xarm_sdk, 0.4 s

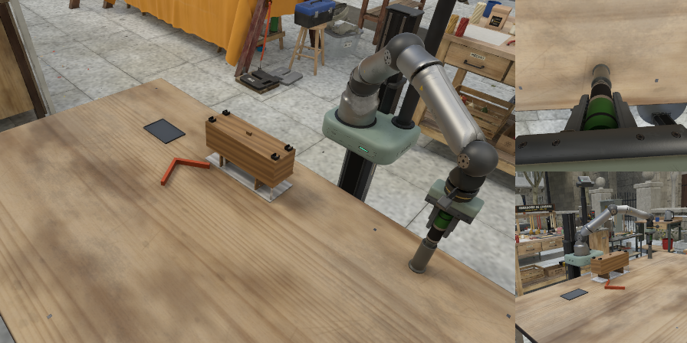R 450 502 924, 0 0 -100, 4 -100 0, 33. Base. Camera 1250 596 1620, -57 -51 -65, -70 71 6
arm.set_servo_cartesian([449.9, 501.7, 924.4, 179.9, 0.1, 2.1])
arm.set_gripper_position(254)
base.move(0.0, 0.0, 0.0)

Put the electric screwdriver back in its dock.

arm.set_servo_cartesian([449.6, 500.9, 921.9, 179.9, 0.1, 2.1])
arm.set_gripper_position(177)
